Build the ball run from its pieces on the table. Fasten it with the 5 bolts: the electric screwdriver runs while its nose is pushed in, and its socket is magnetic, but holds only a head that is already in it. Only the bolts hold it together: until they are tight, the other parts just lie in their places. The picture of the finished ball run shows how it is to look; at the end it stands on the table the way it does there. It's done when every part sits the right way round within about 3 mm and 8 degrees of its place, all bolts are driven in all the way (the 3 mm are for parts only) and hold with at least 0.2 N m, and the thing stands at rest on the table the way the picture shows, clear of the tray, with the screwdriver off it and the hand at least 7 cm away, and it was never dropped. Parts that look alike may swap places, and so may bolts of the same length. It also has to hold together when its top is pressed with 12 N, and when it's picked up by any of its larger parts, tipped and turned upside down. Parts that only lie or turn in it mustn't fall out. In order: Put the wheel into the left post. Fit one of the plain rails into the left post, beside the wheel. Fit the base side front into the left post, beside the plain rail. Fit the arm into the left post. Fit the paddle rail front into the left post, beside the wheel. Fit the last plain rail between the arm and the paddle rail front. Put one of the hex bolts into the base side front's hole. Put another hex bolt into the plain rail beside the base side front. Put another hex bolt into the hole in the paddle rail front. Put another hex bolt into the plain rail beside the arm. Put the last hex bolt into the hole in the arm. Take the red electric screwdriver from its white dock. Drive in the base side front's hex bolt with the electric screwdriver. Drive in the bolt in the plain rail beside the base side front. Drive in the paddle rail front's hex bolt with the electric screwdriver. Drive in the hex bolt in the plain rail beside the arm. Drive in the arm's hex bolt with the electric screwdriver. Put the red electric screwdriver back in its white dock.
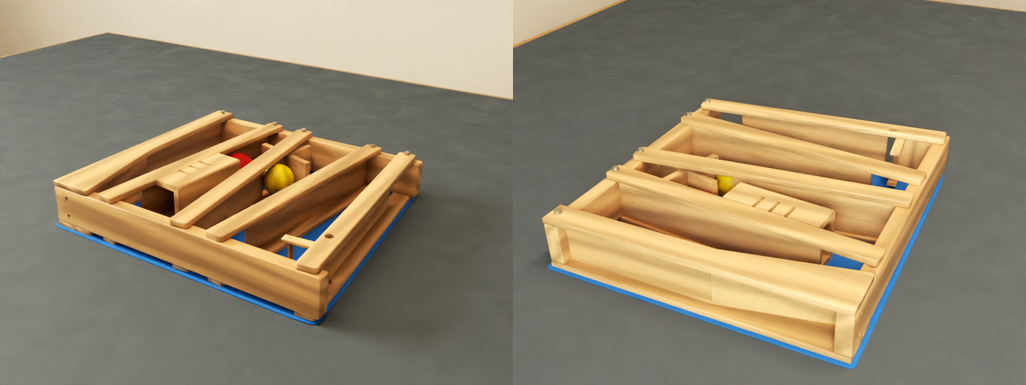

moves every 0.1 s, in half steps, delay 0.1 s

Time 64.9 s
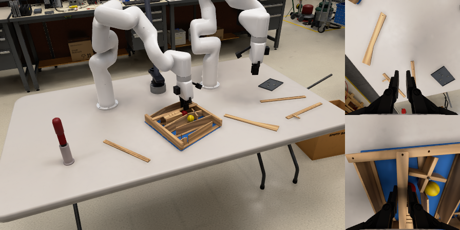C532 R508690577501600501553500415019e424570602 L600651595500600500500500600015e552567688

hold
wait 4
Re496502476
hold
hold
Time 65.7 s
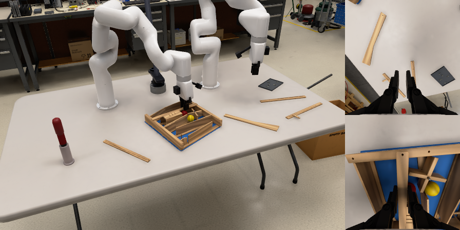C532 R508690577501600500552500415019e423570600 L600651595500600500500500600015e552567688

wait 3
R498502502
R498498502
R498492502
R498486502
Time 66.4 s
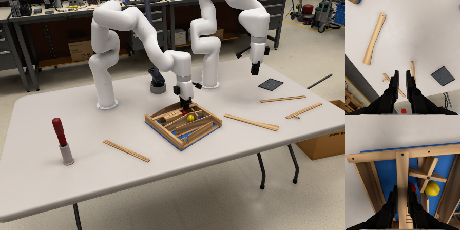C532 R508690577501600501552500415019e423570599 L600651595500600500500500600015e552567688

R500486502498500502500
R504490499
R504496497
R506498497
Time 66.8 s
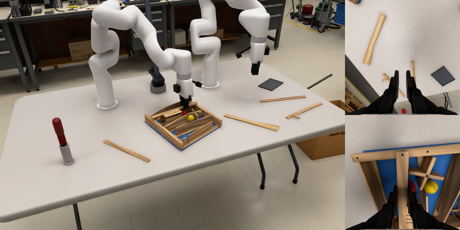C532 R508688577500600500552500415019e422570600 L600651595500600500500500600015e552567688

hold
hold
hold
hold
hold
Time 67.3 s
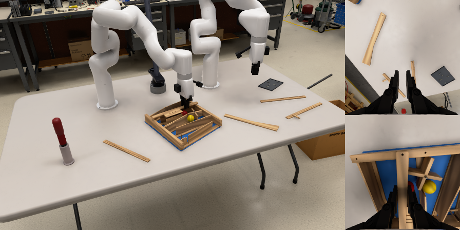C532 R509688577500600500552500415019e423570600 L600651595500600500500500600015e552567688

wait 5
R500502500500500502500
R500506498498500502500
R500508498
R502506498
R500506500
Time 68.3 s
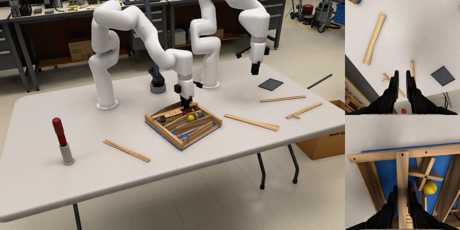C532 R509689577499600499552500415019e423571599 L600651595500600500500500600015e552567688

R500504500
R500504500500500502500
R500504500
R500506500
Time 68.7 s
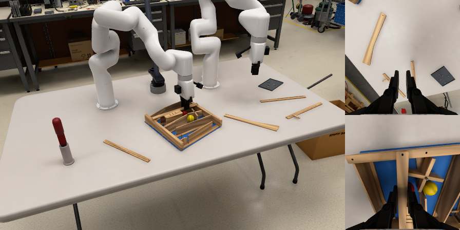C532 R509690576499600500553500415019e424571599 L600651595500600500500500600015e552567688

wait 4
R498504500
hold
R496506501
R494506503
hold
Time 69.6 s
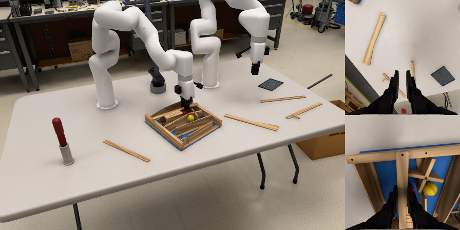C532 R509690576499600500552500415019e424571599 L600651595500600500500500600015e552567688

R495508505498498502500
R495508505
R493508505
R493508507
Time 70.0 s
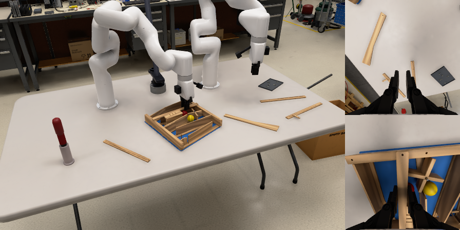C532 R509690577500600499552499415019e424571599 L600651595500600500500500600015e552567688

R493508507
R493508507
hold
R493508505
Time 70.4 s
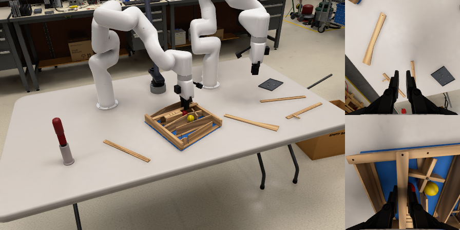C532 R509690577500600499552499415019e423571599 L600651595500600500500500600015e552567688

R496506503
R496506501
R498508498
R497508496500500502500
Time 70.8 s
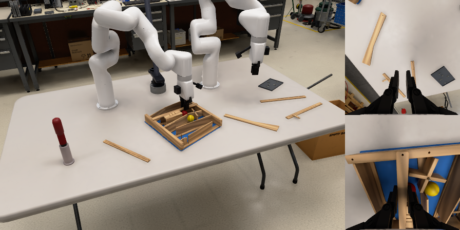C532 R508690577500600499553499415019e424571599 L600651595500600500500500600015e552567688

R499508494500500500500
R499508492500500498500
R497506494502500498500
R493506497
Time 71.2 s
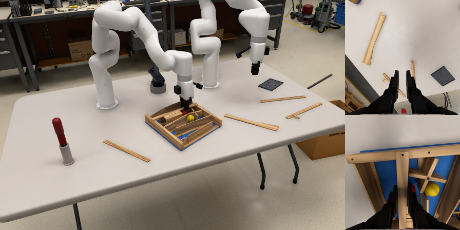C532 R509690577499600500553500415019e424571599 L600651595500600500500500600015e552567688

R491506498
R491506498500500498500
R495506497
hold
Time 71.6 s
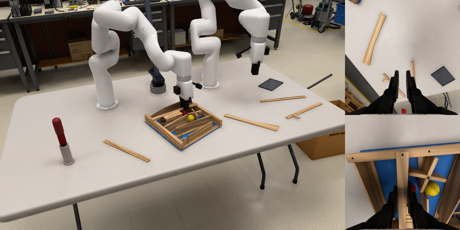C532 R508690577501600500553500415019e423571599 L600651595500600500500500600015e552567688

R498508498502500500500
hold
R498508502500500500500
R496506503
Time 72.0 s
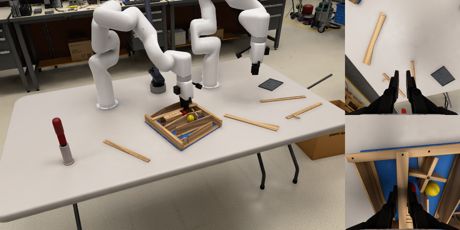C532 R508690577501600501553500415019e423571599 L600651595500600500500500600015e552567688

R497506505
hold
hold
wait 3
R497506505e496502478
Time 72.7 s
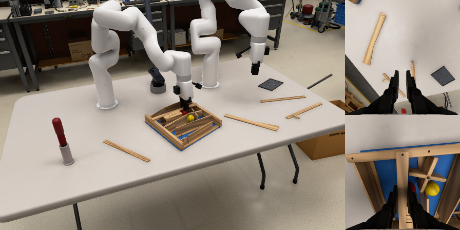C532 R508690577501600500552499415019e423570599 L600651595500600500500500600015e552567688

hold
R497506505
hold
hold
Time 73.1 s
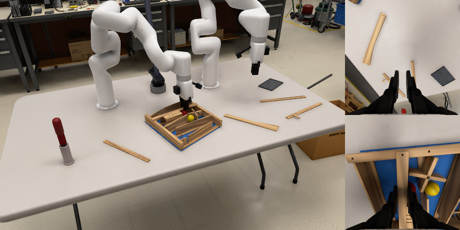C532 R508690577501600500552499415019e422571597 L600651595500600500500500600015e552567688

hold
R498504502
R500504500502500502515
R500504498500500502512
R500504500500500500500
hold
R498502502
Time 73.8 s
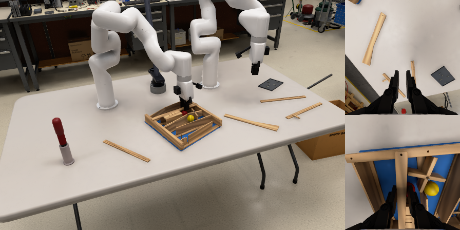C532 R508691576501600500552500415029e423571596 L600651595500600500500500600015e552567688

hold
hold
R502496500
R502490500
R502480500
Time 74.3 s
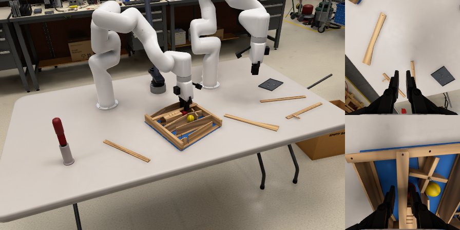C532 R508691577500600500552500415031e423571596 L600651595500600500500500600015e552567688

R500470500
R498462500
R498458500
R498466498
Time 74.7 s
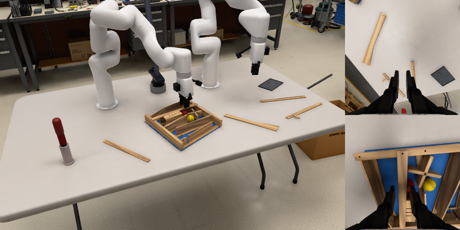C532 R508685577501600500552500415031e420569599 L600651595500600500500500600015e552567688

R500478500
R500490500
hold
hold
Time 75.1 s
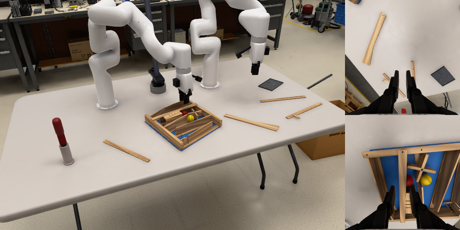C532 R508680577501600500552500415031e417568600 L600651595500600500500500600015e552567688

hold
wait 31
L497502496500502500525
L494510489500506500500
L486522478500512500500
